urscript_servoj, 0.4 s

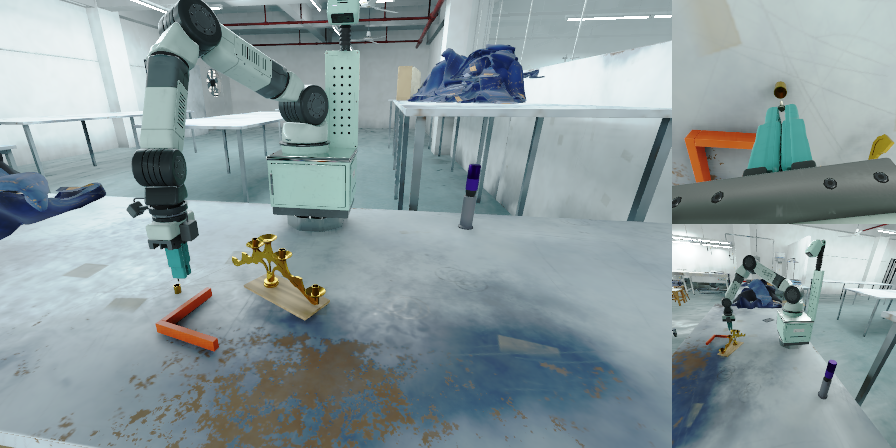R joints 34 59 22 96 -38 32 -82, 479 -192 55, -1 0 -100, -100 -4 1, 6. Camera 1032 231 401, -92 -14 -36, -15 99 0
servoj([0.5977, 1.0324, 0.3844, 1.6827, -0.6570, 0.5627, -1.4251])
rq_move(239)

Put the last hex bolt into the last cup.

servoj([0.6047, 1.0766, 0.3748, 1.6602, -0.6768, 0.5382, -1.4502])
rq_move(237)
